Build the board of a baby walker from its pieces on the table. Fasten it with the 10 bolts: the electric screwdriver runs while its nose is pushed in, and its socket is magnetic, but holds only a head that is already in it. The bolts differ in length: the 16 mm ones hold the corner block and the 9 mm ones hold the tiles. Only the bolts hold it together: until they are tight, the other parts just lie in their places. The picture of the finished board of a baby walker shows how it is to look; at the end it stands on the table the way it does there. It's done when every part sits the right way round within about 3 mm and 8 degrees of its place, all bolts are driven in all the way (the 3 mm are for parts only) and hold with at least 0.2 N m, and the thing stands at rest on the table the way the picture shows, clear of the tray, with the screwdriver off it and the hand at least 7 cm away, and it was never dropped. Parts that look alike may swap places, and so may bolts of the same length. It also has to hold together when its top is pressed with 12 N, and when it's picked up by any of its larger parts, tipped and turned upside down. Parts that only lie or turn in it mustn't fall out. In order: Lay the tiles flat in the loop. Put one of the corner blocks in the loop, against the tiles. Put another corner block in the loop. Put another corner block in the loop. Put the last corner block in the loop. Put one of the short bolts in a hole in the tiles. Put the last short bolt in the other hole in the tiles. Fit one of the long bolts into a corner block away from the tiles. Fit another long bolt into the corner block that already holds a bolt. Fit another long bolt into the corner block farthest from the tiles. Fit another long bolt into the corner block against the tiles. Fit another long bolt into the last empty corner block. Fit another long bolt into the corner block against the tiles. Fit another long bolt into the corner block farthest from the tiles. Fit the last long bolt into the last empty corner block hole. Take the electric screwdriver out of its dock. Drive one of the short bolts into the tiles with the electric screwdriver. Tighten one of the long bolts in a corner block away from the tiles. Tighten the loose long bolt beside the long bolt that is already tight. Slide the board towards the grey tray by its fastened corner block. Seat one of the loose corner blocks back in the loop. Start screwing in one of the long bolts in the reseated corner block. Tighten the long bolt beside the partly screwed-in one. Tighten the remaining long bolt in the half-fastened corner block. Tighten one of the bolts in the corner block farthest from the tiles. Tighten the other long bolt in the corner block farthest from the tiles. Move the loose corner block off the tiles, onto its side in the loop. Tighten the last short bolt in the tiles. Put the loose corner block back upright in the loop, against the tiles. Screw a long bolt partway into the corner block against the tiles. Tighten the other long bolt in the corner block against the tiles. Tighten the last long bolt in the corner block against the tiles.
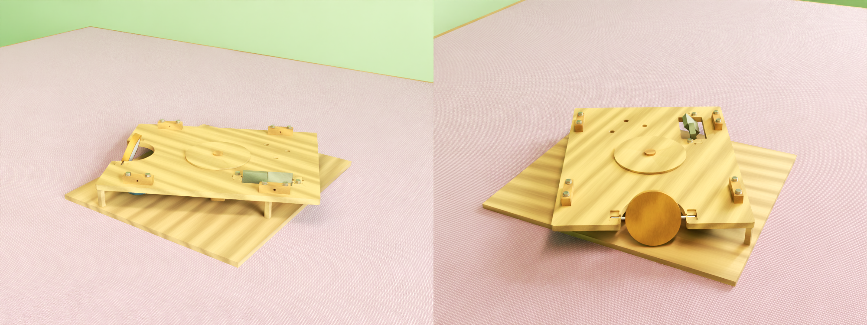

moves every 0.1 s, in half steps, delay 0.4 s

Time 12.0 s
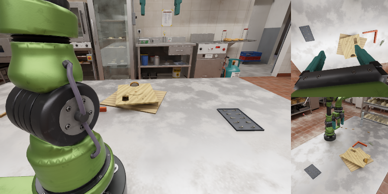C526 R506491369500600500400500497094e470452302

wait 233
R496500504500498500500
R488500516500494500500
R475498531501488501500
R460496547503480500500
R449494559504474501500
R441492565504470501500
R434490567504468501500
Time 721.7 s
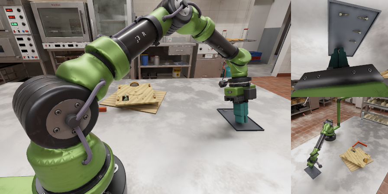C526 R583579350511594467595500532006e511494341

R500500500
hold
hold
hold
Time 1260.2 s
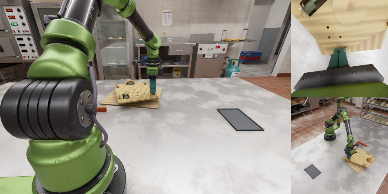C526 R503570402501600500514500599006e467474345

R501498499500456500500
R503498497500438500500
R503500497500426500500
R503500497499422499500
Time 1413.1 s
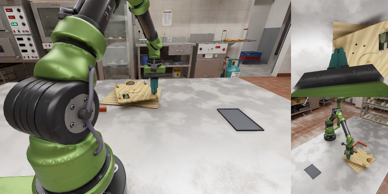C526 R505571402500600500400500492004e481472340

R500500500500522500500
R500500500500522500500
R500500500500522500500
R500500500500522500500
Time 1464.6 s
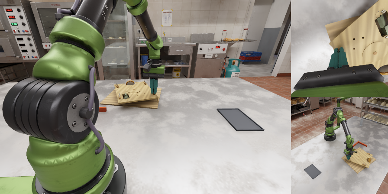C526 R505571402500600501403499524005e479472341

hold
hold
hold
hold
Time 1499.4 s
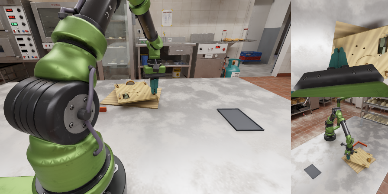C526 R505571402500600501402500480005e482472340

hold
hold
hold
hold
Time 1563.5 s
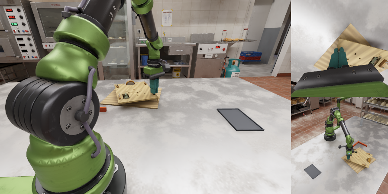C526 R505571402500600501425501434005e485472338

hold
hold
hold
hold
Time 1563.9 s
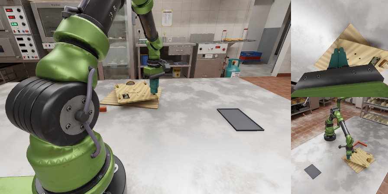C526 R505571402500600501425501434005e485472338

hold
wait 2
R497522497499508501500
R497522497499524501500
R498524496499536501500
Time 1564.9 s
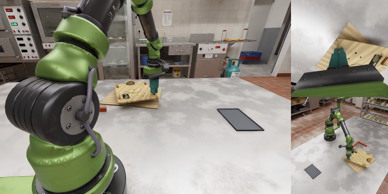C526 R505571402500600501418501442005e484472339

R498524496497514500500
hold
hold
hold
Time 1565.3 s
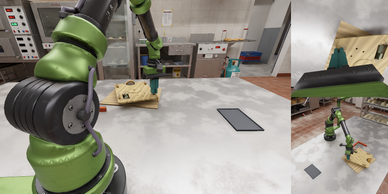C526 R505571402500600502406501466005e483472339

hold
hold
hold
hold
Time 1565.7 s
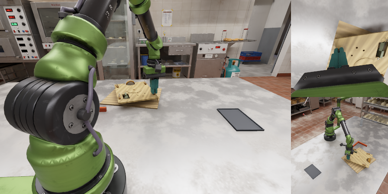C526 R505571402500600502405501470005e482472339

hold
hold
hold
hold
hold
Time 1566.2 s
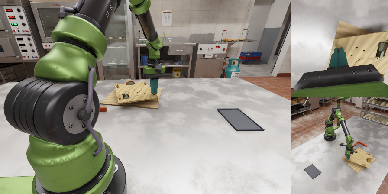C526 R505571402500600501405501470005e482472339

hold
hold
hold
hold
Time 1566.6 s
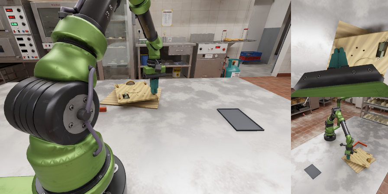C526 R505571402500600501405501470005e482472339

hold
hold
hold
hold
hold
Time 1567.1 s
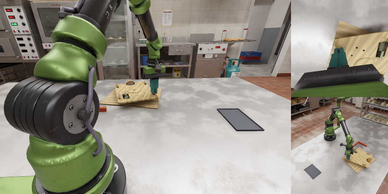C526 R505571402500600501405501470005e482472339

hold
hold
hold
hold
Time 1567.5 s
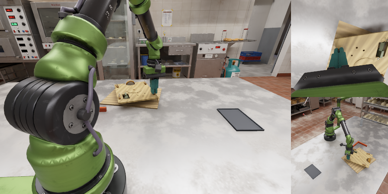C526 R505571402500600501405501470005e482472339

hold
hold
hold
hold
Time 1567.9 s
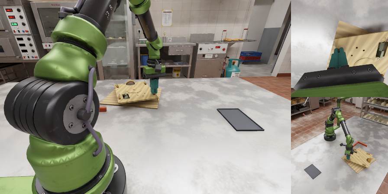C526 R505571402500600501405501470005e482472339

hold
hold
hold
hold
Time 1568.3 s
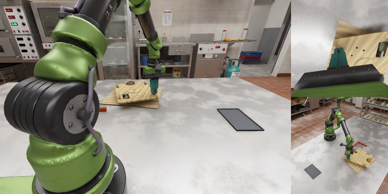C526 R505571402500600501405501470005e482472339

hold
hold
hold
hold
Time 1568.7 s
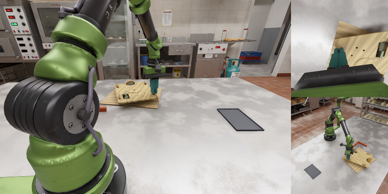C526 R505571402500600501405501470005e482472339

hold
hold
hold
hold
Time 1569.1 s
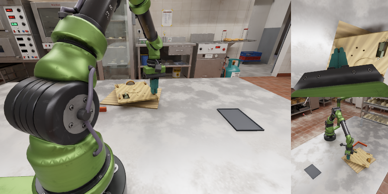C526 R505571402500600501405501470005e482472339

hold
hold
hold
hold
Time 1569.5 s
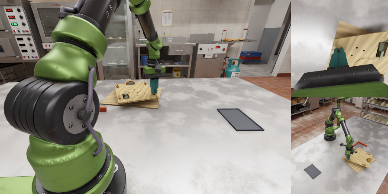C526 R505571402500600501405501470005e482472339

hold
hold
hold
hold
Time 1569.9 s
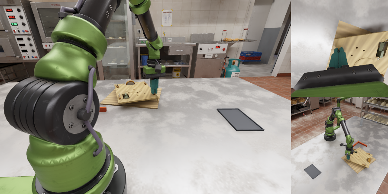C526 R505571402500600501405501470005e482472339

hold
hold
hold
hold
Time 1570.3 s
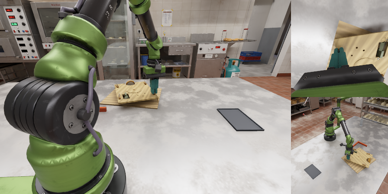C526 R505571402500600501405501470005e482472339

hold
hold
hold
R498524496499508501500
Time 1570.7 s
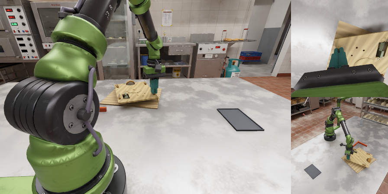C526 R505571402500600501405501470005e482472339

R500524494499518501500
R500524494499518501500
R500524494497510500500
hold
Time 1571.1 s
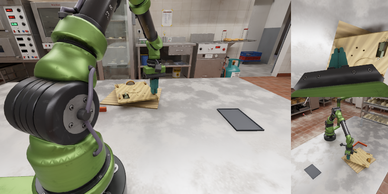C526 R505571402500600501404501471005e482472339

hold
hold
hold
hold
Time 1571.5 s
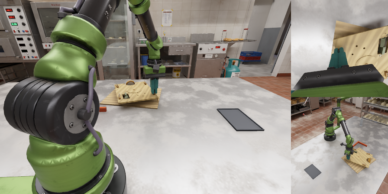C526 R505571402500600502402501480005e481472340

R500524494497502500500
R500524494497512500500
R500522494497522500500
R500522494499518501500
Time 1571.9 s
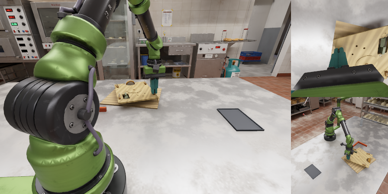C526 R505571402500600502402501480005e481472340

hold
hold
hold
hold
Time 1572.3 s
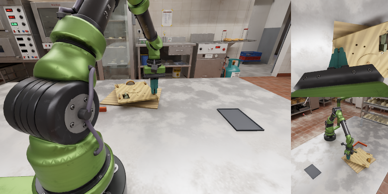C526 R505571402500600502401501489005e481472340

R500522494497504500500
R498524496497516500500
R498524496497522500500
R498524496499516501500
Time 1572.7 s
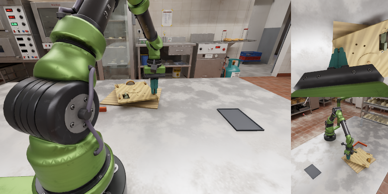C526 R505571402500600502401500490005e481472340

hold
hold
hold
hold
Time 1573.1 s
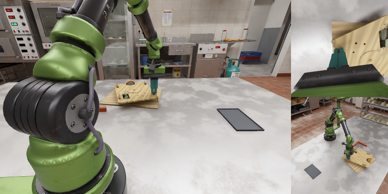C526 R505571402501600501400501499005e480472340

R498524496499510501500
R498524496499520501500
R498524496497520500500
R500524494497512500500
hold
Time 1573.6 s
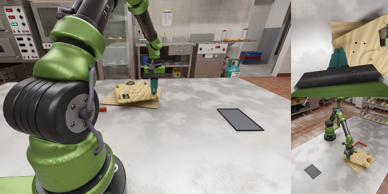C526 R505571402500600501400500500005e480472340

hold
hold
hold
R500524494499512501500
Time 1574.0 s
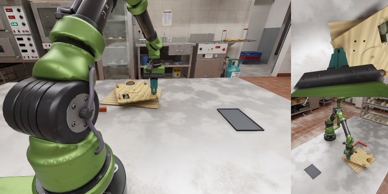C526 R505571402501600501401500510005e479472341

R500524494499522501500
R500524494497520500500
hold
hold
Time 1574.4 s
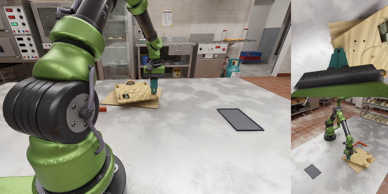C526 R505571402500600501401500511005e479472341

hold
hold
hold
hold
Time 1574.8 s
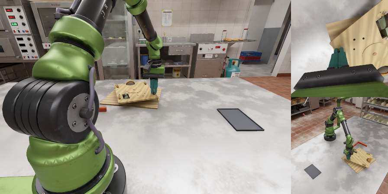C526 R505571402500600502402500521005e478472341

hold
hold
hold
hold
